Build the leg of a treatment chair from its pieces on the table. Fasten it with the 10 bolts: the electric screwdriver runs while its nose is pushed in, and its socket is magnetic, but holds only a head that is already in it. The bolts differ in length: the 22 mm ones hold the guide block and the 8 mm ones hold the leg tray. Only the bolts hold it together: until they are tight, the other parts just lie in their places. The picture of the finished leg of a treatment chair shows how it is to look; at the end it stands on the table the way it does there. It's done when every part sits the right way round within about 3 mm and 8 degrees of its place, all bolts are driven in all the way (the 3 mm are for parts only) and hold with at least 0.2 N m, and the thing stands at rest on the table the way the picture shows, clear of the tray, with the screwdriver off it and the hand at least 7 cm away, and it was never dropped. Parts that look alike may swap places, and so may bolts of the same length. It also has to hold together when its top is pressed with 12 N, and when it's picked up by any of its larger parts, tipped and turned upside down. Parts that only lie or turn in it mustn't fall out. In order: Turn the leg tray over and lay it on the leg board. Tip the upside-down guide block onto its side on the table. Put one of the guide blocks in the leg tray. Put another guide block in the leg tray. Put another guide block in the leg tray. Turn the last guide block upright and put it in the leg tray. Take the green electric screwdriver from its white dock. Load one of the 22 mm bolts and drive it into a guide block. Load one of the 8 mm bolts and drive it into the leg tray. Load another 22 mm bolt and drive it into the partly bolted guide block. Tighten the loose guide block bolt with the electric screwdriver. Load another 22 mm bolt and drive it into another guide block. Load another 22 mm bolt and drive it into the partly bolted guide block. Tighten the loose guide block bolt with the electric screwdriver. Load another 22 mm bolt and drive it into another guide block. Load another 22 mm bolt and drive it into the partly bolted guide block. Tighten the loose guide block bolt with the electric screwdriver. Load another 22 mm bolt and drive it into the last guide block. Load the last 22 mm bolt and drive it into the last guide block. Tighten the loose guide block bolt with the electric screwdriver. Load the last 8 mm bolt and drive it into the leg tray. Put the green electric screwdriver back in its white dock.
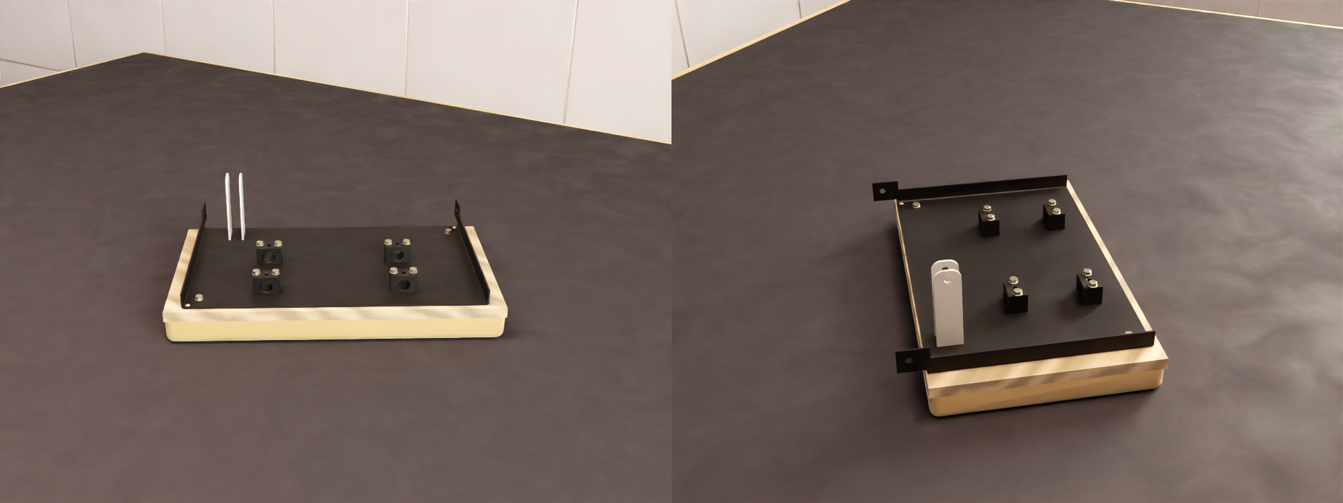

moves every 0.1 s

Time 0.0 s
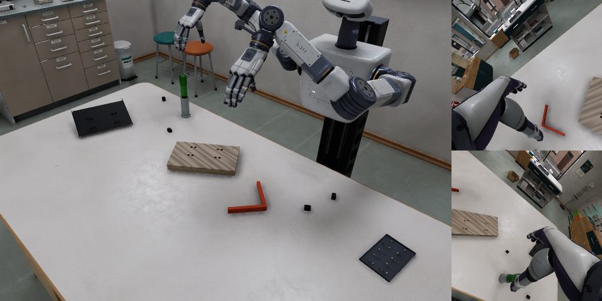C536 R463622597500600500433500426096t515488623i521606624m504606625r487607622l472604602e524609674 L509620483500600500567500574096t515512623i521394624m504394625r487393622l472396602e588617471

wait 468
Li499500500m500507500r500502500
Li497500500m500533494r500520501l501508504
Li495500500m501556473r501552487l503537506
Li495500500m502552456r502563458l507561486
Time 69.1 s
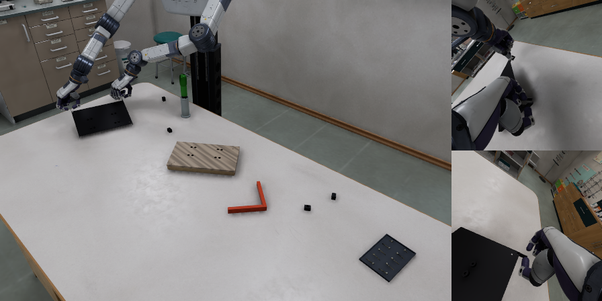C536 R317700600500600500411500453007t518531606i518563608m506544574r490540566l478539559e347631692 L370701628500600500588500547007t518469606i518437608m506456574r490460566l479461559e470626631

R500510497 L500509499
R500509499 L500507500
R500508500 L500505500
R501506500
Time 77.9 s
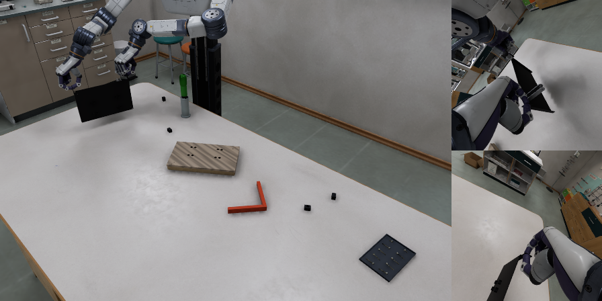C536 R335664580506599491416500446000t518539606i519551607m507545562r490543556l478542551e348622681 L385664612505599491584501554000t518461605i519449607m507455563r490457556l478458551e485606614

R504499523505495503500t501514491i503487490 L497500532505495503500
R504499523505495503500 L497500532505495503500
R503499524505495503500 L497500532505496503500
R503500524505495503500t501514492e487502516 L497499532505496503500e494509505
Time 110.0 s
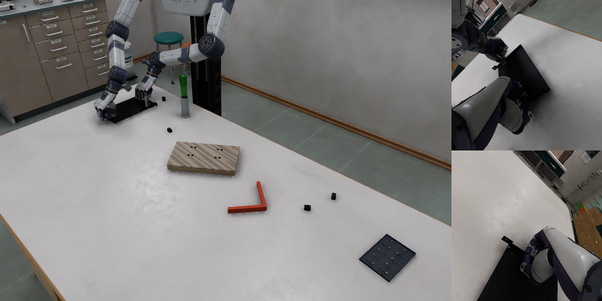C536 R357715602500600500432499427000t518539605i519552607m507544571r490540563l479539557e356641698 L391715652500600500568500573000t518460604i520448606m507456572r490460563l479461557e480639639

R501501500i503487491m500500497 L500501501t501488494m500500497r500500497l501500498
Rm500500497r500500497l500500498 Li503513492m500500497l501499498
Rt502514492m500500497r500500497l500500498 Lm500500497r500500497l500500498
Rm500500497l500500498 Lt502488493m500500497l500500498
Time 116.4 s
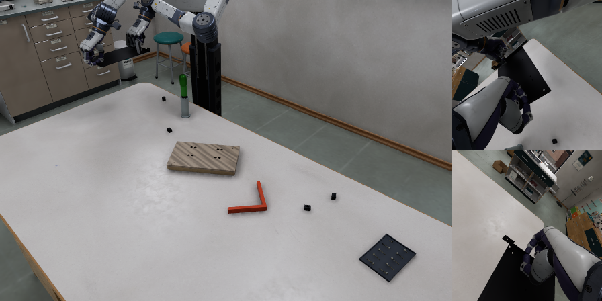C536 R357647602500600499432499427000t518539605i519551607m507545563r490543556l478542551e340621694 L391647652500600500568500573000t518461605i519448607m507455563r490457556l478458551e475613622

hold
L500499500
hold
Li503513489
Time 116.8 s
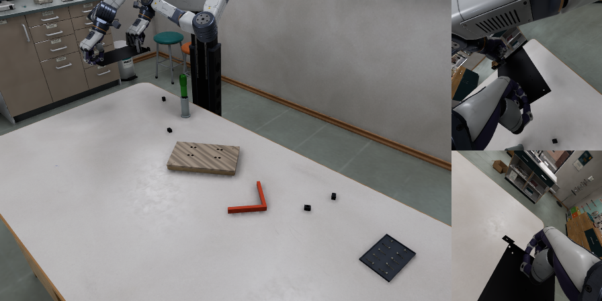C536 R357646602500600500432500427000t518539605i519551607m507545563r490543556l478542551e340620694 L391646652500600500568500573000t518461605i519448607m507455563r490457556l478458551e475612623

hold
hold
B501503499
B502508498
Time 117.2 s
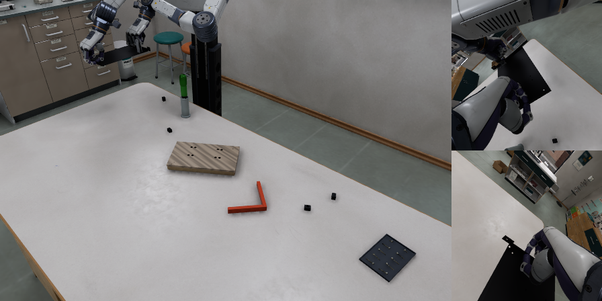C536 R357646602500600499432500427000t518539605i519551607m507545563r490543556l478542551e341620694 L391646652500600500568500573000t518461605i519448607m507455563r490457556l478458551e475612622

B505514496
B508519494
B509525492
B511531491
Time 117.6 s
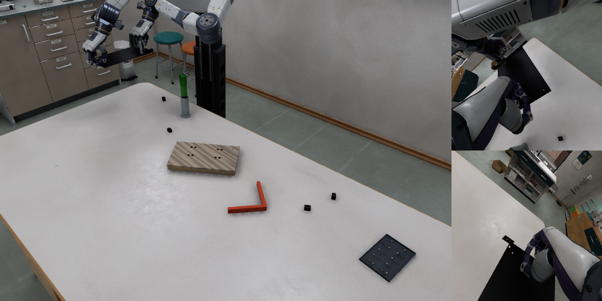C536 R362646597500600499430500428000t518539605i519551607m507545563r490543556l478542551e346620690 L397646647500600500569500572000t518461605i519448607m507455563r490457556l478458551e479612617

B513537489
B514542487
B516546486
B517550485
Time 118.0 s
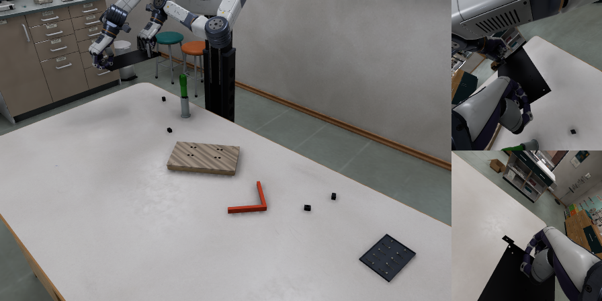C536 R370646590500600499428499431000t518539605i519551607m507545563r490543556l478542551e359620682 L407646638500600500572500570000t518461605i519448607m507455563r490457556l478458551e489612603

B517555484
B518560483
B518563482
B518566480
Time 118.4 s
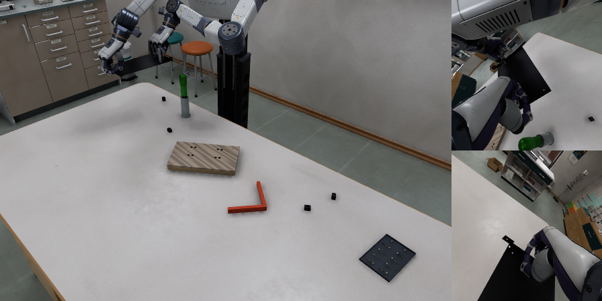C536 R385646576500600499424500435000t518539605i519551607m507545563r490543556l478542551e377620670 L424646622500600500576500565000t518461605i519448607m507455563r490457556l478458551e503612585

B518568480
B518571479
B516573479
B515573479
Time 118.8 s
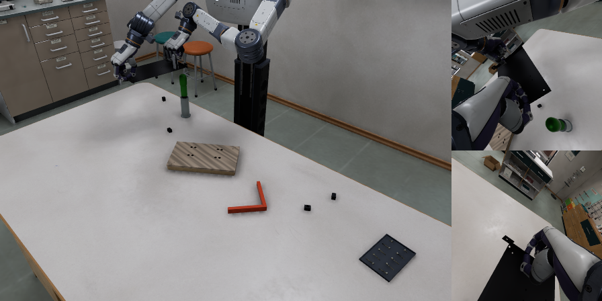C536 R402646561500600500420500440000t518539605i519551607m507545563r490543556l478542551e399620657 L443646605500600500580500561000t518461605i519448607m507455563r490457556l478458551e519612564

Lt502488494 B515572480
B513573479
B511573479
Lt501487493i503515489 B511571480
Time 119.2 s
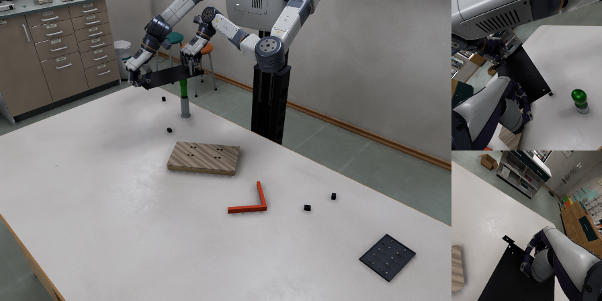C536 R418646548500600500417500445000t518539605i519551607m507545563r490543556l478542551e421620643 L463646588500600500583500555000t518460606i519448607m507455563r490457556l478458551e536612543

B510569481
B507566481
B506562482
Lt502486492 B506559483
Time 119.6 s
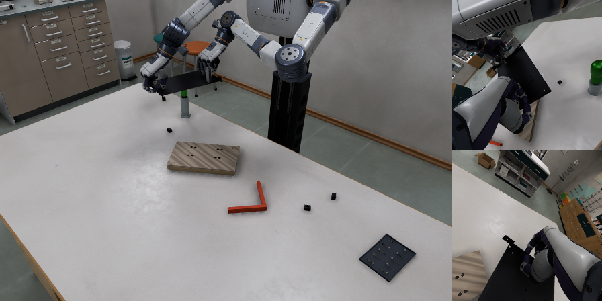C536 R432646537500600500414499449000t518539605i519551607m507545563r490543556l478542551e442620630 L479646575500600500586500551000t518461606i519449608m507455563r490457556l478458551e551612523

B504555484
B503552485
B502546487
B501541489
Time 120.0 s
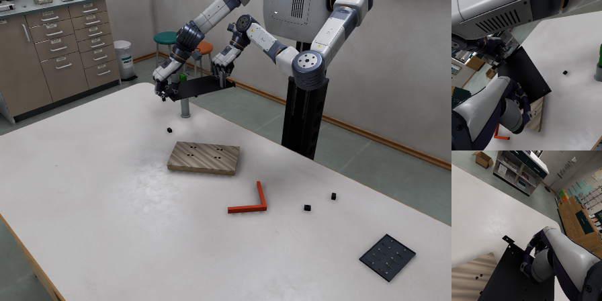C536 R446646526499600500412499453000t518539605i519551607m507545563r490543556l478542551e459620620 L494646563500600500588500547000t518461606i519449608m507455563r490457556l478458551e563612509

B501535490
R499499502500500499500 B501530491
Ri503486490 B501523493
Rt501513492 B500517495
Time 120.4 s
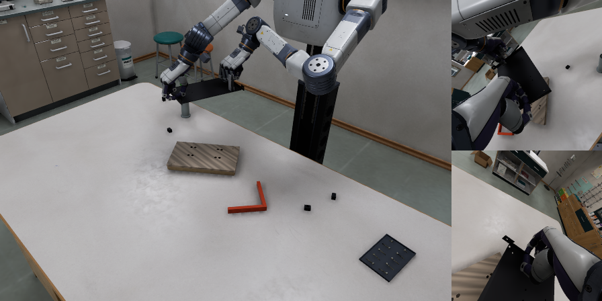C536 R453646522500600500411500455000t518539605i519551608m507545563r490543556l478542551e468620614 L502646557500600500589500545000t518461606i519449608m507455563r490457556l478458551e569612500

B500511497
hold
R499499501
hold
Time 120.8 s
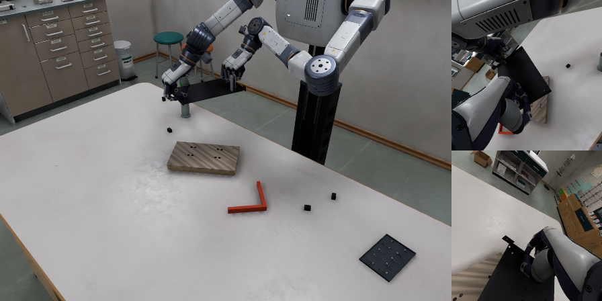C536 R453646521500600500410500456000t518539606i519551608m507545563r490543556l478542551e470620613 L503646556500600500589500545000t518461606i519449608m507455563r490457556l478458551e571612499

hold
Li503515488
hold
hold
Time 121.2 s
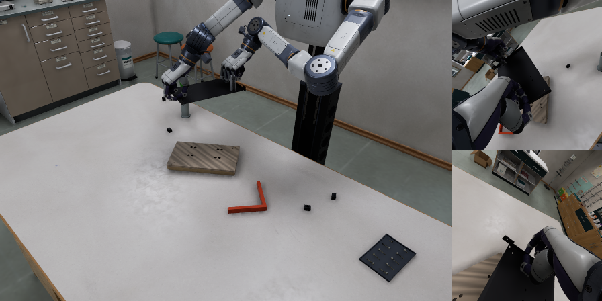C536 R453646521500600500410500456000t518539606i519551608m507545563r490543556l478542551e470620613 L503646556500600500589500545000t518461606i520449608m507455563r490457556l478458551e571612499

hold
hold
hold
hold
hold
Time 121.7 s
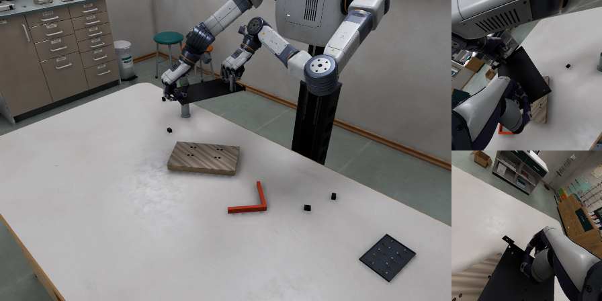C536 R453646521500600500410500456000t518539606i519551608m507545563r490543556l478542551e470620613 L503646556500600500589500545000t518461606i520449608m507455563r490457556l478458551e571612499

R500502500 L501502500
R500508500e500509500 L500509500e500509500
R500515500e500516500 L500515500e500516500
R501515500 L500515501
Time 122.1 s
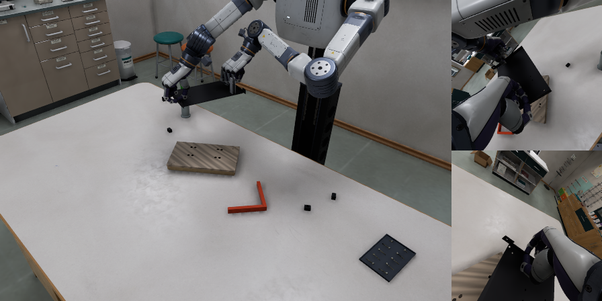C536 R453649521500600500410500456000t518539606i519551608m507545563r490543556l478542551e471623613 L503649556500600500589500545000t518461606i520449608m507455563r490457556l478458551e571615499

R500508500e499510500 L500508500
hold
hold
hold
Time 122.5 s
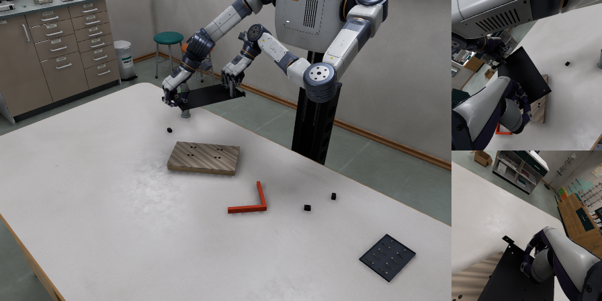C536 R453651521500600500410500456000t518539606i519551608m507545563r490543556l478542551e470626613 L503651556500600500589500545000t518461606i520449608m507455563r490457556l478458551e571618499

hold
hold
hold
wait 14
R499501500500502500500 L501501496500502500500
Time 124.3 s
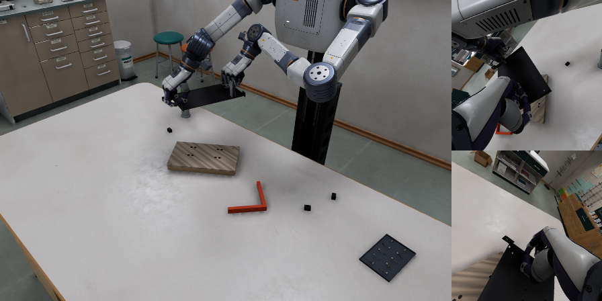C536 R453651521500600500410500456000t518539606i519551608m507545563r490543556l478542551e470626613 L503651556500600500590500545000t518461606i520449608m507455563r490457556l478458551e571618499

R497505500500505500500 L502504491500505500500
R494509500500509500500 L504509484500509500500
R493512500500511500500 L505512479500511500500
R492513500500512500500 L505514477500512500500
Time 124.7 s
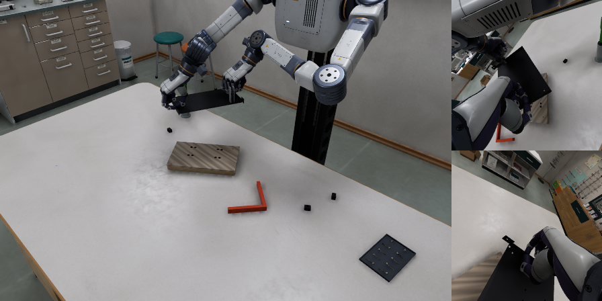C536 R451655521500600499406500467000t518539606i519551608m507545563r490543556l478542551e472627611 L504655549500600500594500534000t518461606i520449608m507455563r490457556l478458551e577617493

R493514500500513500500 L504514476501513500500
R493514502500513500500 L504514476501513500500e528491480
R493514502500513501500 L503514475500513500500
R494513502501513501500 L503513475500513501500
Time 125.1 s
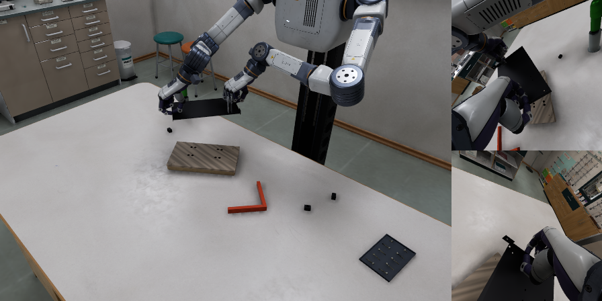C536 R448661522500600499401500484000t518539606i519551608m507545563r490543556l478542551e474629609 L505661540500600500599500516000t518461606i520449608m507455563r490457556l478458551e588614486

R495513501501513500500 L502514476500513501500
R496513501500513500500 L502514476501513500500
R496513501500513500500 L501514476500513500500
R496514502500513500500 L500513476500513500500
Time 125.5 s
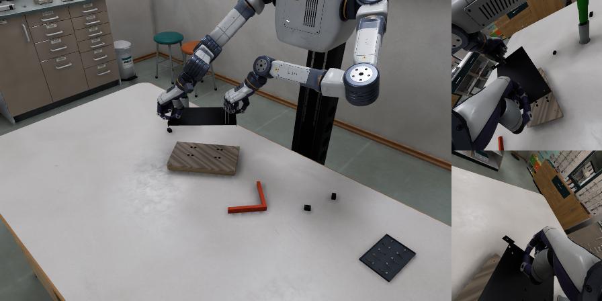C536 R446667522500600500400500501000t518539606i519551608m507545563r490543556l478542551e478630605 L506667531500600500600500499000t518461606i520449608m507455563r490457556l478458551e596611481

R497513503500512500500 L500513477500512500500
R498511503500510501500 L500511480501510500500
R499507502500507501500 L500508486501507500500
R499503501500504500500 L499504492500504500500
